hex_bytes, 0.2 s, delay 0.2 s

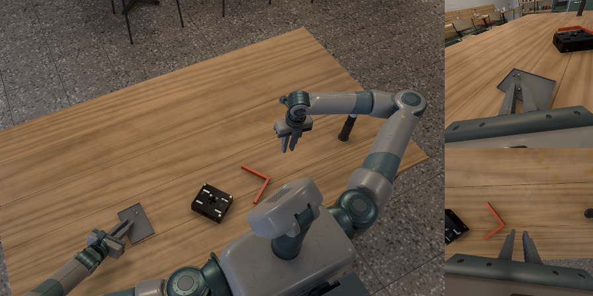R 260 1226 839, 0 100 0, 96 0 28, 21. L -350 1384 594, 34 53 77, 91 0 -41, 15. Base. Camera 1403, 1 83 56, 100 -1 0

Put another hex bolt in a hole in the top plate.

800800800800800800D59800800800800800800FFA800800800
